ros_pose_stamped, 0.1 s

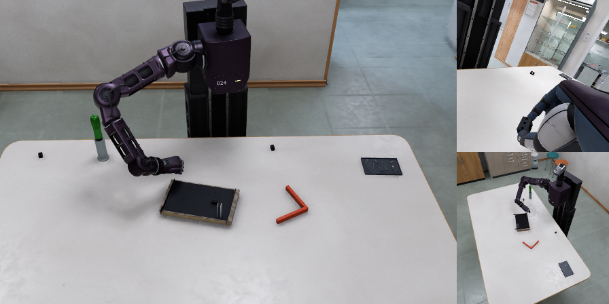R 262 -240 65, -36 28 -89, -6 94 32, 9, tips 13 25 104, 13 55 105, 5 37 55, -8 35 50, -18 34 45. Base. Camera 1599 -385 1328, -73 19 -66, 24 97 1
pose: {position: {x: 0.2623, y: -0.2397, z: 0.0645}, orientation: {x: 0.061, y: -0.970, z: -0.156, w: 0.174}}
gripper: {position: 0.0086}
thumb: {thumb_x: 0.0133, thumb_y: 0.0249, thumb_z: 0.1040}
index: {index_x: 0.0127, index_y: 0.0548, index_z: 0.1051}
middle: {middle_x: 0.0054, middle_y: 0.0375, middle_z: 0.0554}
ring: {ring_x: -0.0081, ring_y: 0.0345, ring_z: 0.0500}
little: {little_x: -0.0179, little_y: 0.0343, little_z: 0.0449}
base: {forward: 0.0000, left: 0.0000, turn_left: 0.000}

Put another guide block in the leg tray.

pose: {position: {x: 0.2839, y: -0.2333, z: 0.0676}, orientation: {x: -0.009, y: -0.965, z: -0.138, w: 0.224}}
gripper: {position: 0.0000}
thumb: {thumb_x: 0.0130, thumb_y: 0.0293, thumb_z: 0.1028}
index: {index_x: 0.0137, index_y: 0.0488, index_z: 0.1031}
middle: {middle_x: 0.0054, middle_y: 0.0376, middle_z: 0.0554}
ring: {ring_x: -0.0081, ring_y: 0.0347, ring_z: 0.0503}
little: {little_x: -0.0175, little_y: 0.0343, little_z: 0.0454}
base: {forward: 0.0000, left: -0.0001, turn_left: 0.000}
